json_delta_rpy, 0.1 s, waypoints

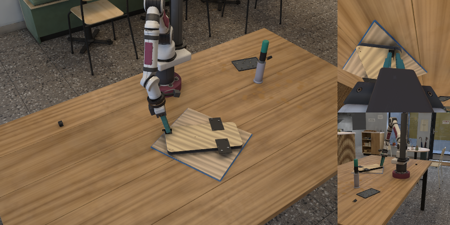R 296 -175 45, 16 21 -96, -89 45 -5, 11. Camera 1183 -754 1045, -63 42 -65, 55 83 0

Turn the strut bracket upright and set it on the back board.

{"arm": {"position": {"x": -1.1, "y": -1.7, "z": 4.0}, "rotation": {"roll": 0.1, "pitch": 0.1, "yaw": 0.0}}}
